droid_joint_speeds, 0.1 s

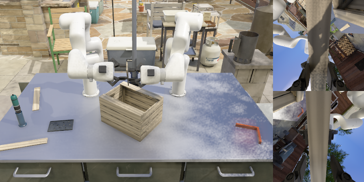R joints 31 -4 -26 126 91 85 -78, 487 -57 404, 0 100 0, -71 0 71, 58. L joints 14 -5 2 134 101 77 -84, 449 -13 364, 1 -100 1, 70 0 -71, 42. Camera 1581 5 976, -85 1 -53, 1 100 0

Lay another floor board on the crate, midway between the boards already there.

[-0.03, -0.01, -0.03, 0.01, -0.03, 0.04, 0.00, 0.35, -0.04, -0.04, -0.04, 0.05, -0.05, 0.06, 0.00, 0.63]
